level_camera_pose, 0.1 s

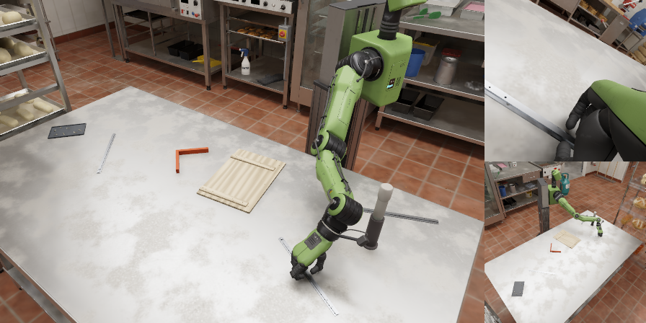R 178 850 622, -1 100 -1, -90 -1 -43, 10, tips 17 29 106, 18 64 107, 6 43 74, -10 40 66. Base. Camera 845, 0 59 81, 100 0 0
R545712406499600499410499457010t500500500i500500500m500500500r500500500 B500500500

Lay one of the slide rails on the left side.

R545713406499600499410499457010t500500501i500501501
